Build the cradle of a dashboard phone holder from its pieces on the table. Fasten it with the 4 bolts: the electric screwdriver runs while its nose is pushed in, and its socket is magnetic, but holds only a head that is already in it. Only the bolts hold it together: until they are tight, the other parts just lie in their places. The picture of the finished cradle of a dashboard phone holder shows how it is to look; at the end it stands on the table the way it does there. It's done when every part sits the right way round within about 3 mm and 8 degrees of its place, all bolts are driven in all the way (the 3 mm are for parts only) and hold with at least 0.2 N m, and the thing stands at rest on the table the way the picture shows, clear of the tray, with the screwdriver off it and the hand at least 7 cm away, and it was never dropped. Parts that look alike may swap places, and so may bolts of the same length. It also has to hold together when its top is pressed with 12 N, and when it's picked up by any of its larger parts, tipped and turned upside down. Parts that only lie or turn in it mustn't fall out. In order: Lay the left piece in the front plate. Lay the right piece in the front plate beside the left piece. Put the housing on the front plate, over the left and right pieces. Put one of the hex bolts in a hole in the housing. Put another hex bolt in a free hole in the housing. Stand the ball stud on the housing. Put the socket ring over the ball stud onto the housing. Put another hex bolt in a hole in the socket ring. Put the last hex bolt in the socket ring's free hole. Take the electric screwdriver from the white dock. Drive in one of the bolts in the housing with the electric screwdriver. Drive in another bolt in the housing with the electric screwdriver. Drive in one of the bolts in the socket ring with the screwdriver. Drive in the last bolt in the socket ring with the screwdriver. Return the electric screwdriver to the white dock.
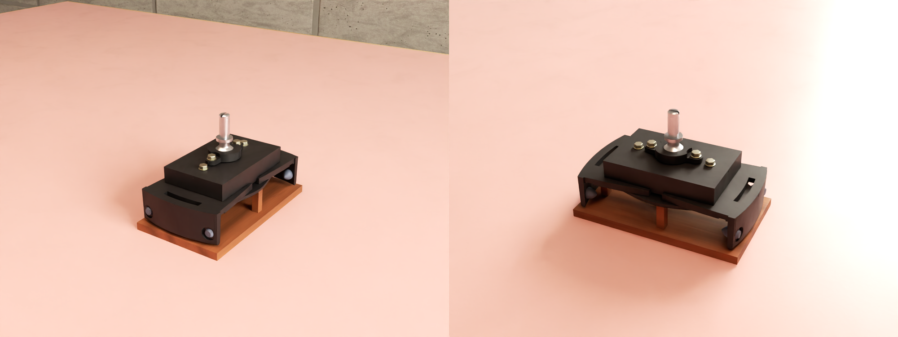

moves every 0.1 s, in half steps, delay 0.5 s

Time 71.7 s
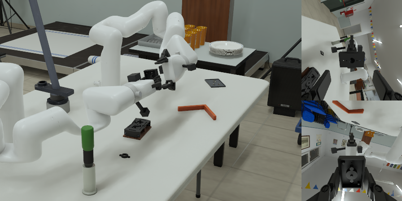C523 R498644641547500588414525545050e378651546 L507644658453500412477403512089e507616807

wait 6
L495500490
L490500481
L479500466502500501500
L478500455502498501500
L469498450
L476500457500498500500
L481500466
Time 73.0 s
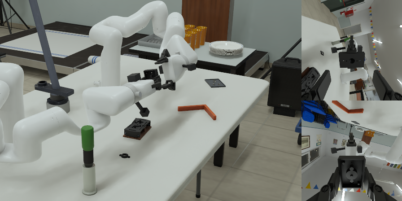C523 R498644641547500588414525545050e378651546 L506644656452500412477403512089e508616805

R500500500 L488500477
L496498489
hold
hold
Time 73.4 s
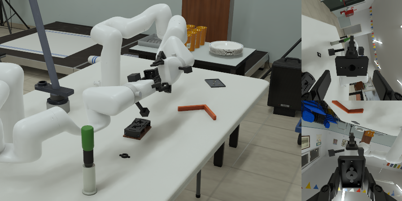C523 R498644642547500589414525545050e378651546 L502644648453501412478403511089e514620798

L500500500500500500460
L500500500500500500460
L500500500500500500460
L500500500500500500460
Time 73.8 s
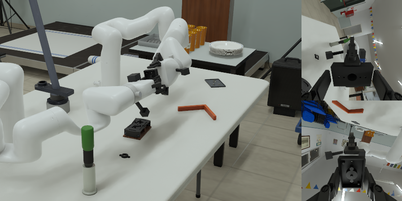C523 R498644641547500588414525545050e378651546 L499644644453501412477403511089e515621795

L500500500500500500460
L500500500500500500490
L500500500500500500490
L500500500500500500490
hold
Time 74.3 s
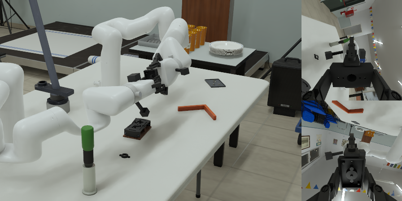C523 R498644642547500589414525545050e378651546 L499644644453501412477403511080e515621795

hold
hold
hold
hold
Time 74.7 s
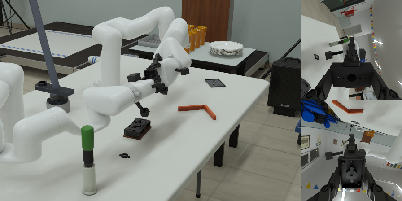C523 R498644642547500588414525545050e378651546 L499644644453501412477403511079e515621795

hold
hold
hold
hold
hold
hold
hold
R500500500500500500517
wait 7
R497500495 L502502507
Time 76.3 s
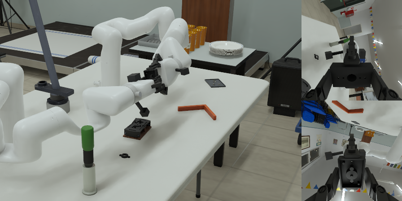C523 R498644642547500588414525545061e378651546 L499644644453501412477403511079e515621795

R490500481 L507502519
R481500463496500502487 L509510526511498496500
R474502447491500508500e447474495 L501520524529500493500
R468504439477500518500 L489530517547500487500
R469510437463502532500 L482540509560498485500
